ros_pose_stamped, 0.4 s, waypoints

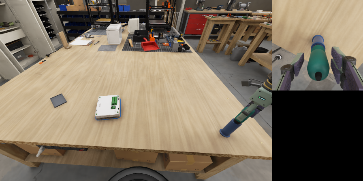R 550 -459 170, 0 0 -100, 49 -87 0, 54. Base. Camera 240 4 565, 75 3 -66, 5 -100 0
pose: {position: {x: 0.5501, y: -0.4590, z: 0.1702}, orientation: {x: -0.967, y: -0.256, z: -0.002, w: 0.002}}
gripper: {position: 0.0544}
base: {forward: 0.0000, left: 0.0000, turn_left: 0.000}

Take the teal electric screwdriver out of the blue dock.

pose: {position: {x: 0.5500, y: -0.4585, z: 0.1530}, orientation: {x: -0.967, y: -0.256, z: -0.003, w: 0.002}}
